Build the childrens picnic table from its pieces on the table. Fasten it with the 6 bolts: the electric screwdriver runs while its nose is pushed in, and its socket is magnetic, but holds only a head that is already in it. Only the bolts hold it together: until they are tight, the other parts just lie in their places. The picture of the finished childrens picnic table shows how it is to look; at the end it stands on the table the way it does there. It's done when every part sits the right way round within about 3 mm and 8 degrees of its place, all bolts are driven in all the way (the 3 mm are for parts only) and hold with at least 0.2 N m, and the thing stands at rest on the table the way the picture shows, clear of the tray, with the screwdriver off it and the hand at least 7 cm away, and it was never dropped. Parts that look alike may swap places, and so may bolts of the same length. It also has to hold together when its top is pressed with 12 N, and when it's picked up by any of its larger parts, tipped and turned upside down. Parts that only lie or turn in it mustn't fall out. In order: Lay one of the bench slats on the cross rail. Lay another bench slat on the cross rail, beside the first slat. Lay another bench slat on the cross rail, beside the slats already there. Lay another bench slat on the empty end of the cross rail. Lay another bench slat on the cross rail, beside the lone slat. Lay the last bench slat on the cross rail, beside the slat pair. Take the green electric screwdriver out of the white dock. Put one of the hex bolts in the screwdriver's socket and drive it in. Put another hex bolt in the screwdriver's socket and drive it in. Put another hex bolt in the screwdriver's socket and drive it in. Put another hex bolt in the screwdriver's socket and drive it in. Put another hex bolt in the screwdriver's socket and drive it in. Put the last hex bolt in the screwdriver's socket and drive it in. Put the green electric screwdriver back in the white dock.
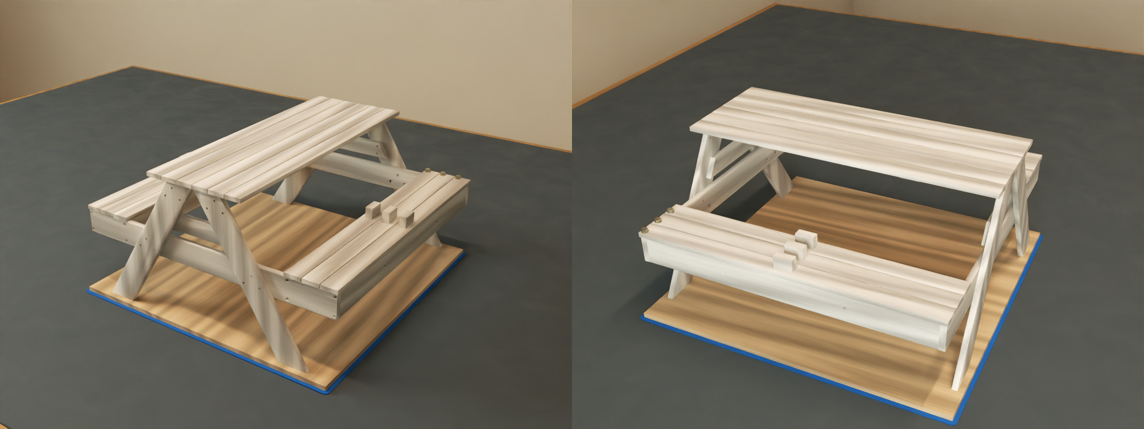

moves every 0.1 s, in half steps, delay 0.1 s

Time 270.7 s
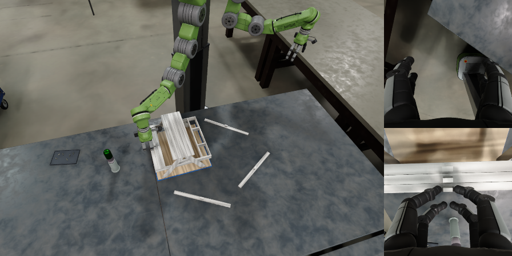C551 R442759423498600500529500404024t519480646i518520646m482512645r482489646e479697493 L674718581500600500431500428126t518574647i518426647m482426647r482574647e604682601

R500482503t500499500m500507500r500493500
R500478503t500499500i500503500m500506500r500494500
R500478503
R499484502i500502500r500497500
hold
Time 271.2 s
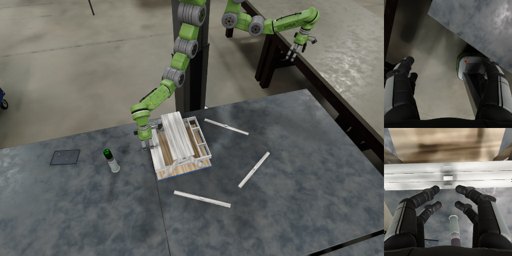C551 R442755424498600499529500404030t519477647i518523646m482522646r482478646e479697493 L674718581500600500431500428126t518574647i518426647m482426647r482574647e604682601

hold
Rm500501500
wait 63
R500490503
R500476503
R499458502
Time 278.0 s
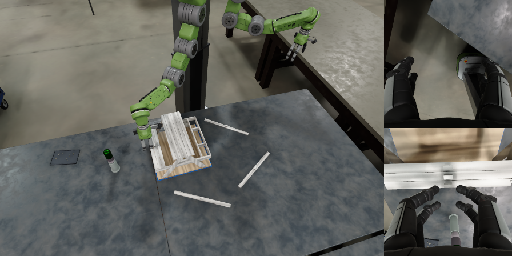C551 R442754424498600500529500404031t519476647i518524646m482524646r482476646e478697493 L674718581500600500431500428126t518574647i518426647m482426647r482574647e604682601

R499446502
R498438503
R499436504
R499438502
R500448500
